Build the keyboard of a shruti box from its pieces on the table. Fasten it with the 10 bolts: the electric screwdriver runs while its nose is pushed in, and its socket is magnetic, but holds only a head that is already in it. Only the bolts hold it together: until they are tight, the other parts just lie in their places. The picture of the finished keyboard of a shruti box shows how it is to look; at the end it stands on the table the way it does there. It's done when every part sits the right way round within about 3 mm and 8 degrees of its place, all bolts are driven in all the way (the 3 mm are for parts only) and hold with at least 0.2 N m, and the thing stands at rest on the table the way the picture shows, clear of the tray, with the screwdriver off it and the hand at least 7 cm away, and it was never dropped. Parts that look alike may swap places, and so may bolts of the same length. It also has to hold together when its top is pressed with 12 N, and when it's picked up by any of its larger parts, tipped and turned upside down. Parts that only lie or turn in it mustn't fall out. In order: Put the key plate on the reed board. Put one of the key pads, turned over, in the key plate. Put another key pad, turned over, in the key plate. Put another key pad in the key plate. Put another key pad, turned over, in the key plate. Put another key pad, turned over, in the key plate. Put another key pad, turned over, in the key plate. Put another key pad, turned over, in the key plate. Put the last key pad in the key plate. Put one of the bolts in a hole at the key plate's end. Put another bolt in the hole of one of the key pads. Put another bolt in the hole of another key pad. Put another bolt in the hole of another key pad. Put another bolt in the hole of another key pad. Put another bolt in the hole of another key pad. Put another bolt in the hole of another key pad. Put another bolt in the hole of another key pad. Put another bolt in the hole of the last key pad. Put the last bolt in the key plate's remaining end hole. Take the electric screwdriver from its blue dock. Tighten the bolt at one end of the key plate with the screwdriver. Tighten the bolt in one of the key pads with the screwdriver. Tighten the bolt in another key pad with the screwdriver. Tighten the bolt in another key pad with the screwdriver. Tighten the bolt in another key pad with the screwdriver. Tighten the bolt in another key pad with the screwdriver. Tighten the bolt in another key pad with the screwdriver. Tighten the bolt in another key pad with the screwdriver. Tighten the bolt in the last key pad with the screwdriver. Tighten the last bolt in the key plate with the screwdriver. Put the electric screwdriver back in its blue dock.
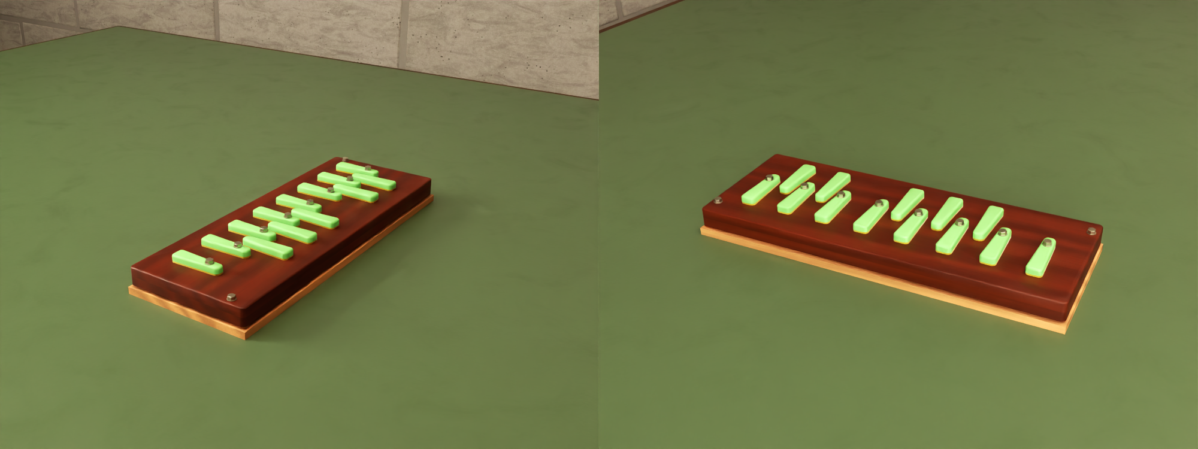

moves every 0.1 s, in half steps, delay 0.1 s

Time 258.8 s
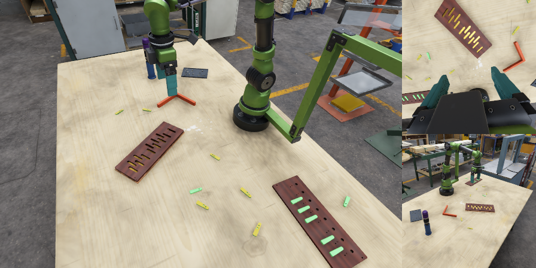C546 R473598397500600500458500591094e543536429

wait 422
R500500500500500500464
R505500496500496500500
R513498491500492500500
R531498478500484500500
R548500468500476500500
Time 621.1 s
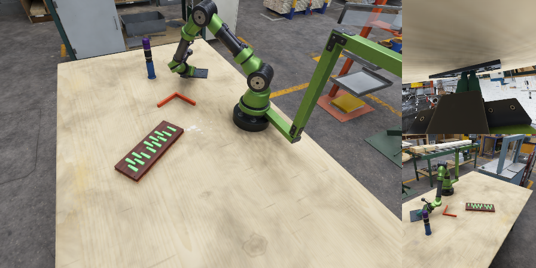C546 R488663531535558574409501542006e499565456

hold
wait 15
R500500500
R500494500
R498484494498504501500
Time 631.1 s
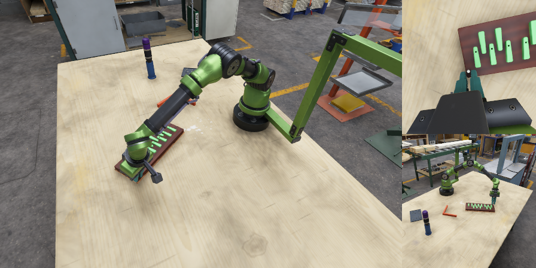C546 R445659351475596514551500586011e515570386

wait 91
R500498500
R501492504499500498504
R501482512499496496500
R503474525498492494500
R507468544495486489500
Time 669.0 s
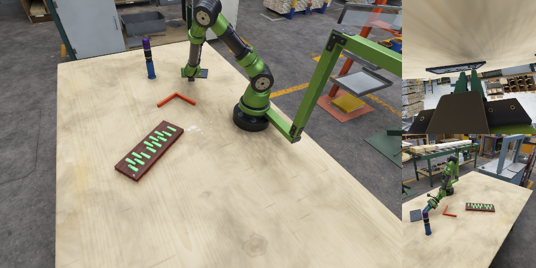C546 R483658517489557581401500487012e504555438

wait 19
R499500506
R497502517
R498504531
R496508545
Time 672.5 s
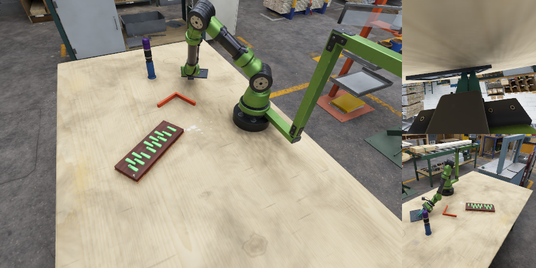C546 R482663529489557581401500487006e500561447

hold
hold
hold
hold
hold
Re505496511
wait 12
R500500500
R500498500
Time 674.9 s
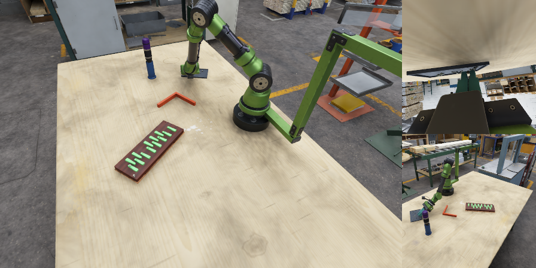C546 R481660528489558580401500486006e502559447

R473454443486496498500
R465460424483494497500
R459468413483492497500
R459474409482492496500
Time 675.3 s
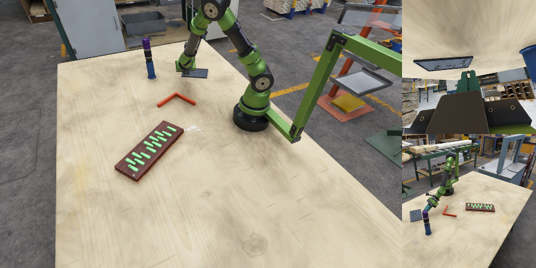C546 R475651514486567573402500482006e511550438

R459480409482492496500
R460486408485494496500
R462490407486494495500
R464492405486494495500
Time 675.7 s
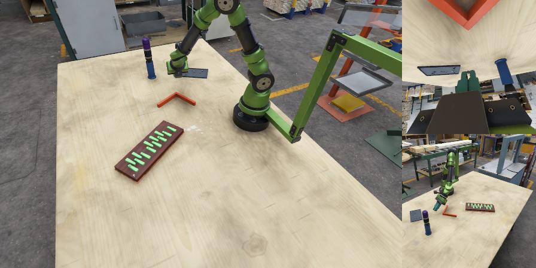C546 R466647492485576563403500476006e520544434

R465492404486494498500
R467494403486494498500
R467496403488494497500
R470496403486494495500
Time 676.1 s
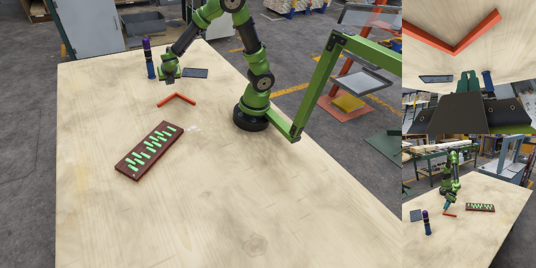C546 R459645474484581556404500472006e522543432

R472498404486496495500
R471498402488496497500
R473500401488494497500
R476500402488494497500
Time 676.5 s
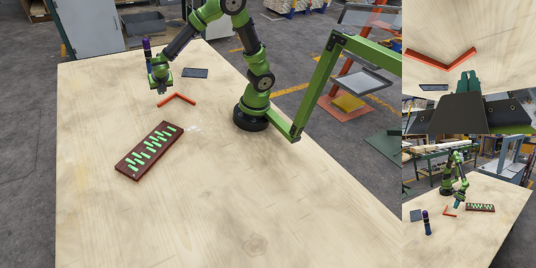C546 R452645450485587546405500468006e521544428

R477500403488494497500
R478502402488494497500
R481502402486494495500
R483504401486494495500
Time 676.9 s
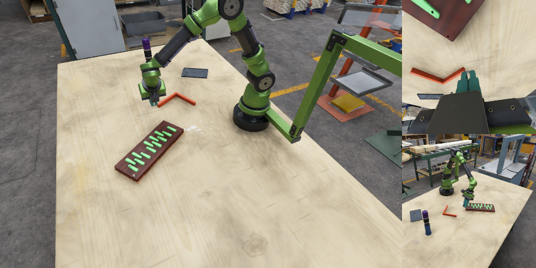C546 R448645429486591538407500464006e517546424

R483504401486494495500
R483506399486494495500
R485508397486494495500
R488508398486494495500
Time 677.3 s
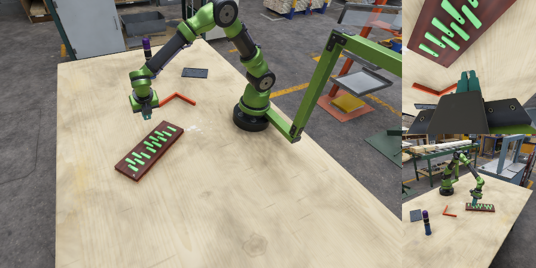C546 R445646411488595529408500460006e514550420

R489510399485492493500
R489514399485492493500
R490516404485494493500
R492520410483494493500
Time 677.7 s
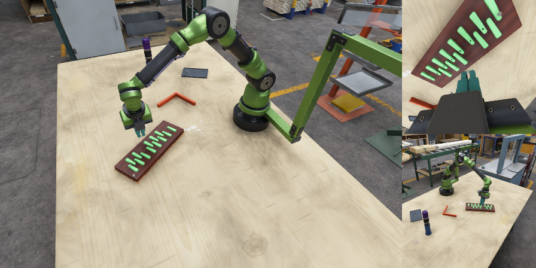C546 R443648389491598519410501456006e508556414

R491524420483492493500
R491526437485494493500
R494522455489494495500
R496516474
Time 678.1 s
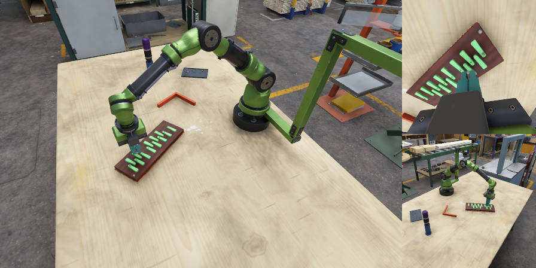C546 R441653374496600508412500452006e502563410

R498508487497498500500
R499504496
hold
hold
hold
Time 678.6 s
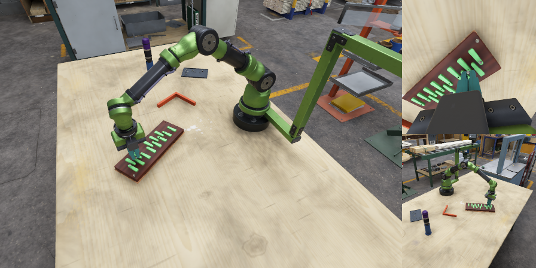C546 R441655371497600506413500450006e501566409

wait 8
R500502500
R500506500
R500506500
R500506500
R500506500497502500500
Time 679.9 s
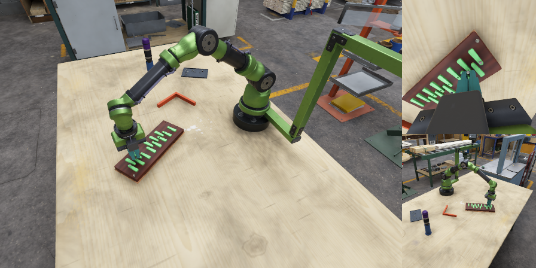C546 R441656371497600506413500450006e500566409

R500506500496502498500
R500504500495500496500
R500502500492498496500
R500502500488500494500
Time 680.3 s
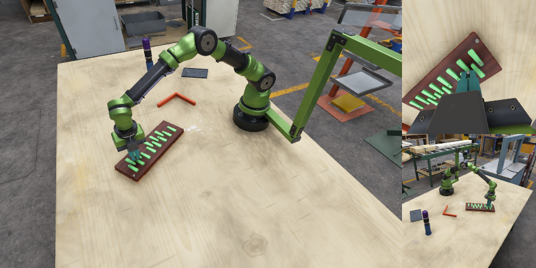C546 R441657371498600503413500451006e499567410

R500504500485500489500
R500504500482500488500
R498502501480500490500
R500502503480500490500
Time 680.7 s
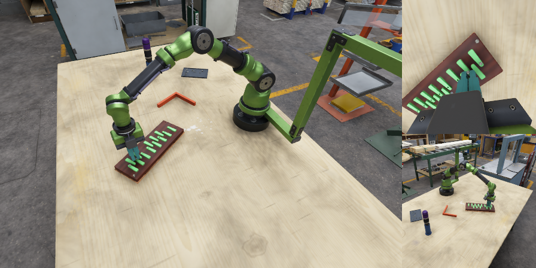C546 R441657371504600493413500451006e497568414

R498502501480500490500
R498502501483500490500
R498502501487500492500
R501502502492500496500
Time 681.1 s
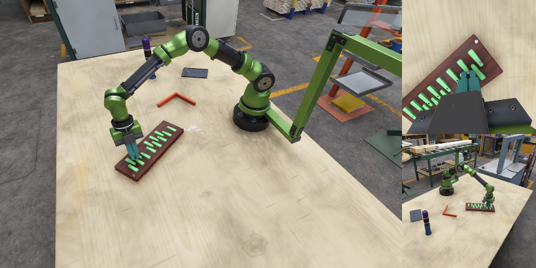C546 R440658371512597478413500451006e493570421

hold
R500500500
hold
hold
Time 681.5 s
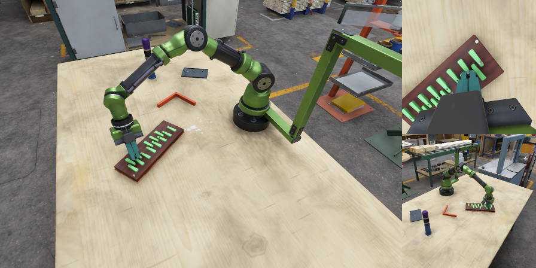C546 R440658371513596476413500451006e493570422

R500500500500500500515
R500500500500500500505
hold
hold
hold
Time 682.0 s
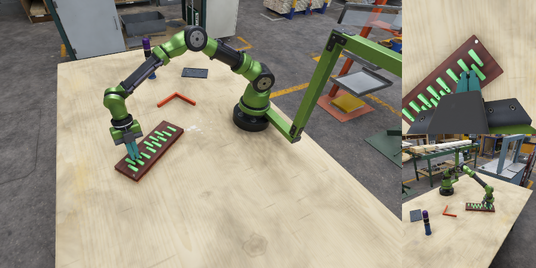C546 R440658371513596476413500451013e493570422

hold
hold
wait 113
R500498500
R501492502500500500505
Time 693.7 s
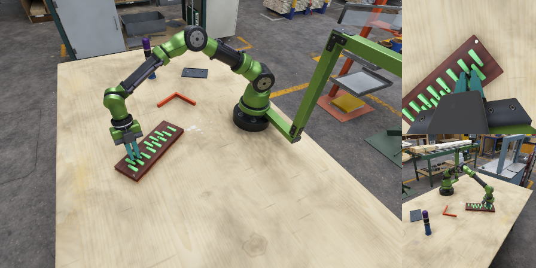C546 R440658371513596476413500451011e493570422

R503482510503502500500
R505474524508504504500
R510466545513504508500
R515464565519506509505
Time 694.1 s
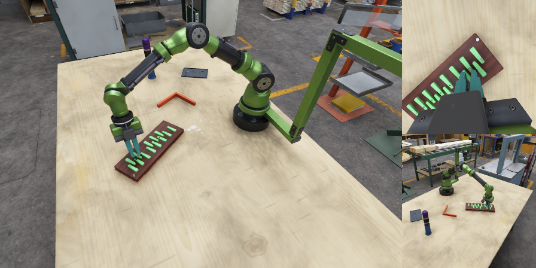C546 R441654375511597479412500452013e497564423

R521470586523508511497
R523478597525508511500
R523482604525508511500
R525486606524508510500
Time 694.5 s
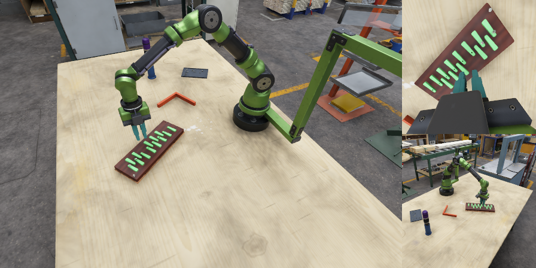C546 R446648393502600495410500457013e508553427

R526490607521508509500
R526494607520508508500
R527496606520506508500
R526496604520506508500
